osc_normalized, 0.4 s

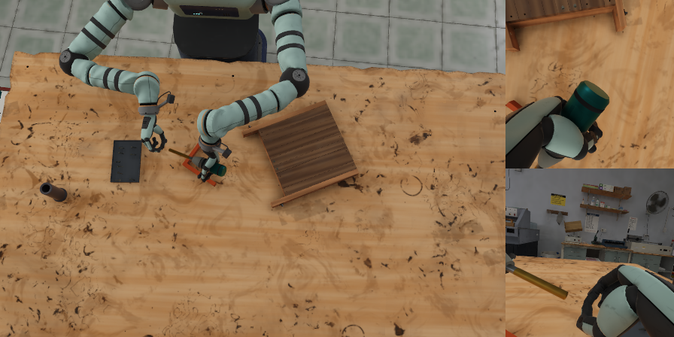R 639 -123 113, 52 49 -70, 83 -48 28, 0, tips 15 33 90, 17 42 91, 5 37 58. L 732 15 148, 81 -43 -40, 30 -29 91, 0, tips 15 -43 99, 20 -44 104, 4 -34 100. Base. Camera 1035 175 1466, -25 -1 -97, -5 100 1

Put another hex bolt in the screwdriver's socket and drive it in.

[-0.024, -0.076, -0.081, -0.055, 0.108, -0.037, 1.00, 0.000, 0.000, 0.000, 0.000, 0.000, 0.000, 0.000, 0.000, 0.000, -0.243, 0.123, 0.189, 0.003, -0.003, 0.014, 1.00, 0.000, 0.000, 0.000, 0.000, 0.000, 0.000, 0.000, 0.000, 0.000, 0.000, 0.000, 0.000]
